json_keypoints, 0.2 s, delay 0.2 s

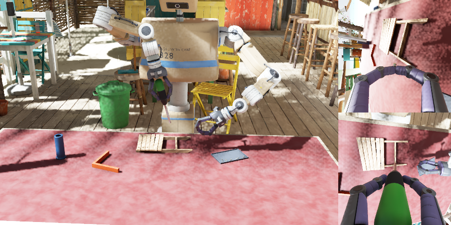R 345 -64 266, 0 23 -97, 0 97 23, 28, tips 0 -22 146, 0 22 146. L 367 100 105, 1 -83 -56, -29 54 -79, 0, tips 0 7 130, 0 -5 130. Base. Camera 1936 50 828, -93 -5 -37, -5 100 0
{"right": {"points": [345.2, -92.2, 382.9, 345.2, -87.3, 260.6, 345.2, -40.8, 271.8], "thumb": [0.0, -22.4, 145.7], "index": [0.0, 22.0, 146.3]}, "left": {"points": [365.8, 199.3, 172.5, 364.2, 105.6, 96.8, 370.1, 94.9, 112.6], "thumb": [0.0, 7.3, 129.6], "index": [0.0, -4.9, 130.2]}, "base": [0.0, 0.0, 0.000]}

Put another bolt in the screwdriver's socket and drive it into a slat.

{"right": {"points": [345.1, -92.3, 383.8, 345.2, -80.3, 263.3, 345.2, -48.3, 271.0], "thumb": [0.0, 5.0, 133.2], "index": [0.0, -17.7, 123.5]}, "left": {"points": [355.7, 160.2, 150.1, 346.9, 50.3, 101.7, 364.7, 47.0, 110.2], "thumb": [0.0, 3.4, 127.1], "index": [0.0, -1.4, 128.7]}, "base": [0.0, 0.2, 0.000]}
